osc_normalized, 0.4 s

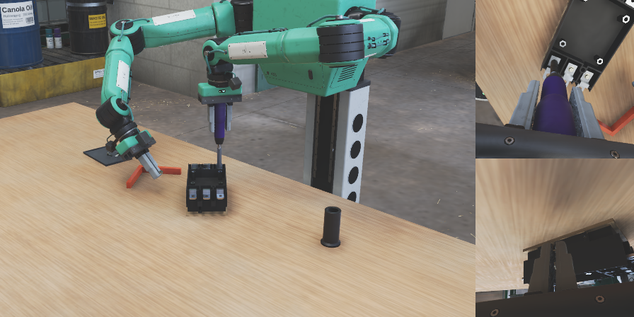R 610 -96 824, -18 64 -75, -95 -31 -4, 4. L 465 9 951, 0 0 -100, 87 -50 0, 35. Camera 1588 1117 1479, -68 -63 -37, -68 73 1

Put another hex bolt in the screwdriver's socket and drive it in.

[0.024, 0.118, 0.005, 0.025, 0.059, -0.051, 0.99, 0.000, 0.000, 0.000, 0.000, 0.000, 0.000, 0.99]
